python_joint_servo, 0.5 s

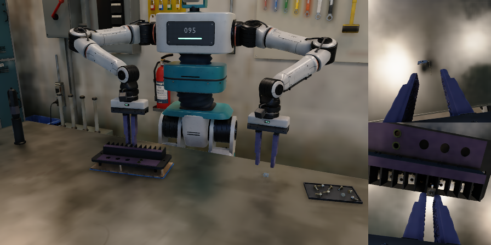R joints 87 36 -110 104 -99 70 68, 425 -157 70, 0 -1 -100, 3 -100 1, 13. L joints 70 64 -93 103 -104 71 30, 417 338 43, 0 0 -100, -20 -98 0, 40. Torso joints 394. Base. Camera 1460 332 495, -92 -25 -29, -26 97 0
right.servo_j([1.513, 0.635, -1.919, 1.818, -1.720, 1.226, 1.191])
right.gripper.move(0.013)
left.servo_j([1.214, 1.116, -1.628, 1.797, -1.818, 1.239, 0.528])
left.gripper.move(0.040)
torso.move(0.394)
base.move(0.000, 0.000, 0.000)

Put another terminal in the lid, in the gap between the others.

right.servo_j([1.515, 0.596, -1.926, 1.801, -1.724, 1.263, 1.216])
right.gripper.move(0.000)
left.servo_j([1.215, 1.116, -1.628, 1.798, -1.818, 1.241, 0.530])
